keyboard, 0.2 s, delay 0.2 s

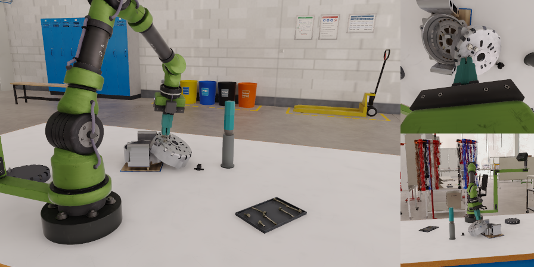R -113 259 992, -15 98 13, 96 12 25, 2. Camera 383, 0 26 97, 100 -1 0

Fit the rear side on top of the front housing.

> z40
